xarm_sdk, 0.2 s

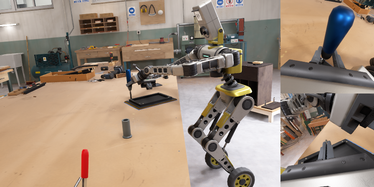R 529 -32 101, 8 99 -12, 100 -8 0, 2. L 664 -98 129, 58 -63 -52, -73 -68 0, 34. Base. Camera 937 1622 521, -19 -95 -26, -97 22 -8
right.set_servo_cartesian([529.0, -31.6, 100.7, -180.0, -83.1, 85.1])
right.set_gripper_position(16)
left.set_servo_cartesian([664.4, -97.5, 129.5, 179.8, -58.9, -46.9])
left.set_gripper_position(266)
base.move(0.0, 0.0, 0.0)

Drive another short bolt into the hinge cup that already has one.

right.set_servo_cartesian([528.2, -31.4, 101.6, -180.8, -83.1, 86.0])
right.set_gripper_position(29)
left.set_servo_cartesian([663.7, -96.7, 139.0, 179.8, -58.7, -46.9])
left.set_gripper_position(189)
base.move(-0.1, -0.1, 0.0)
